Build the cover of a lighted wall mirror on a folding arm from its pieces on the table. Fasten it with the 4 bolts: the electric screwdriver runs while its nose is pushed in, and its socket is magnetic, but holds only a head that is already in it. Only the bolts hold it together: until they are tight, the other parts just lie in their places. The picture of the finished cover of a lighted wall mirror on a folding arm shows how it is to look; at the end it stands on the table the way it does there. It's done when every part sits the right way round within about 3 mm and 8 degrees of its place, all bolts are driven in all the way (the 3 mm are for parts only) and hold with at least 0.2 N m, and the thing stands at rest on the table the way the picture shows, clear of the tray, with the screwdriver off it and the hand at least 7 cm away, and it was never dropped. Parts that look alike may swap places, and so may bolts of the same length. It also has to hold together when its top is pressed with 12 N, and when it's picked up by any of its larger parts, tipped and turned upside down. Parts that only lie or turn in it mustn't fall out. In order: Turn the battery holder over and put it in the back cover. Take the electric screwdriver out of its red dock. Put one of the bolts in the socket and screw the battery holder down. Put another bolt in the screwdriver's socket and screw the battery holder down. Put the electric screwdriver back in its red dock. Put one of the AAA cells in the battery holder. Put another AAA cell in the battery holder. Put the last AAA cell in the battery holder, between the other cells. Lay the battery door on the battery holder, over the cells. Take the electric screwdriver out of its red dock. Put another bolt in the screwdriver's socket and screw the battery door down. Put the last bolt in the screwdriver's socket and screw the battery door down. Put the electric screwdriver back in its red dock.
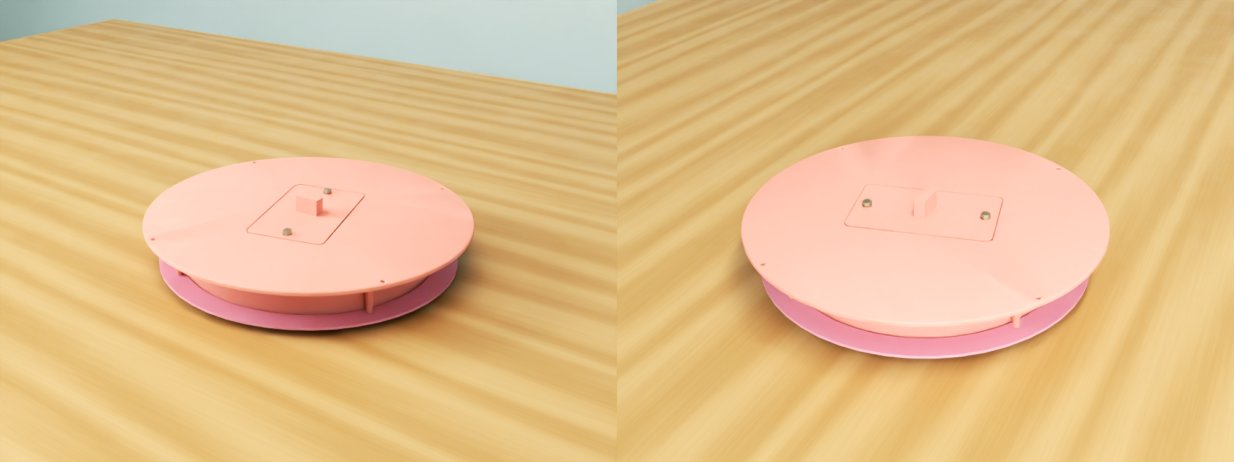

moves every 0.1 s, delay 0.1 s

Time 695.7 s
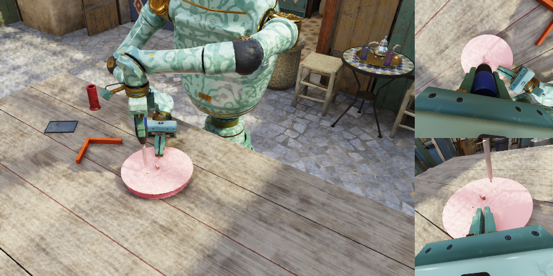C536 R458700489500537407400499500006e409663590 L451659469500600499484501599036e523595462

L502507501
L502508501
L502508501
L501508500
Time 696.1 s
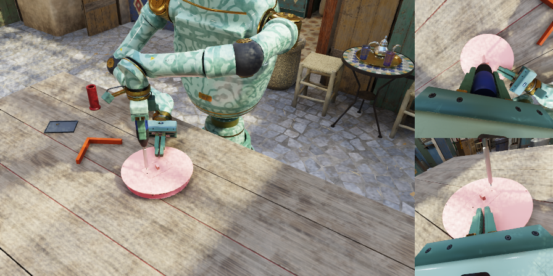C536 R458700489500537407400499500006e409663590 L452662469500600499484501599036e523596461

L500506500
hold
hold
hold
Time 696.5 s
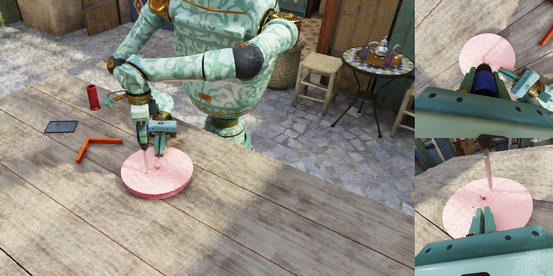C536 R458700489500537407400499500006e409663590 L452665469500600499484501599036e523598461

hold
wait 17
L500501501
L500503501
L500504501
